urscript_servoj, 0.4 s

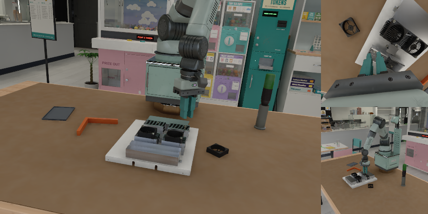R joints -40 43 -27 123 47 25 115, 376 94 120, 0 1 -100, 65 -76 0, 15. Camera 1210 152 428, -93 -17 -33, -20 98 7
servoj([-0.7011, 0.7435, -0.4639, 2.1474, 0.8223, 0.4278, 2.0126])
rq_move(215)

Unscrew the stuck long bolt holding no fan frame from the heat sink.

servoj([-0.6703, 0.7799, -0.4254, 2.1367, 0.8559, 0.3963, 1.9906])
